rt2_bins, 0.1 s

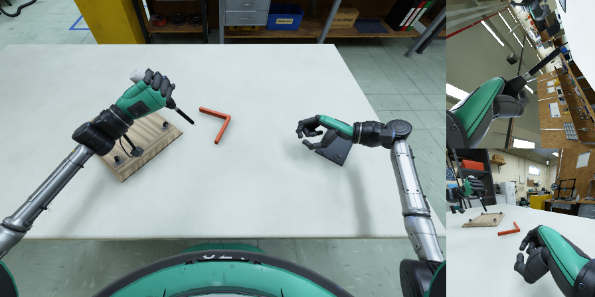R 444 -232 91, -16 71 -69, 82 48 31, 0, tips 17 36 106, 18 58 108, 7 43 75, -10 41 66, -21 39 59. L 531 152 252, 98 -17 5, 17 92 -35, 0, tips 35 -64 102, 20 -38 67, 5 -36 67, -9 -33 63, -22 -31 61. Base. Head 0 52. Camera 112 0 562, 54 0 -84, 0 -100 0

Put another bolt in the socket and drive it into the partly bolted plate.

0 128 123 126 124 122 140 254 128 128 128 128 128 128 128 128 128 128 128 128 128 128 128 131 145 126 134 130 133 255 128 128 128 128 128 128 128 128 128 128 128 128 128 128 128 128 128 128 128 128
